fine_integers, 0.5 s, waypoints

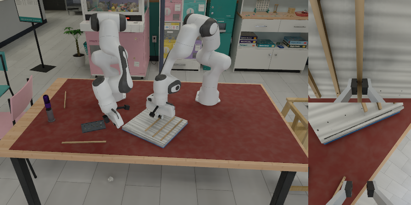R 588 -226 133, 0 26 -97, 81 57 15, 26. L 375 14 55, -1 1 -100, -51 -86 0, 8. Camera 1731 66 973, -86 -6 -51, -7 100 0
58792,-22578,13276,-13557,-26787,-3462,2571,37519,1430,5488,-30267,8295,141,771

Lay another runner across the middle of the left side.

59061,-32808,7634,-19911,-23996,-516,2571,37587,1446,4472,-30278,8323,73,0
